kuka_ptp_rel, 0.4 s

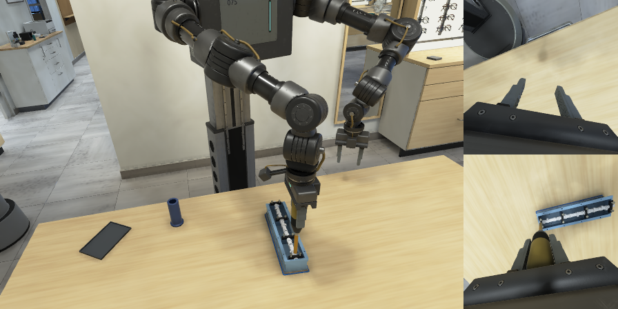R joints 78 -2 -115 31 -67 14 57, 648 -144 204, 0 -1 -100, -95 31 0, 35. L joints 69 36 -117 102 -54 -24 105, 401 268 116, 0 0 -100, 73 68 0, 60. Torso joints 934. Base. Camera 1123 -507 744, -80 32 -51, 41 91 -7

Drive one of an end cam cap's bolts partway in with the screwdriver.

R: PTP_REL {A1 0.48, A2 1.30, A3 1.18, A4 1.99, A5 -0.29, A6 -0.97, A7 0.46}
R: GRIP(24.5)
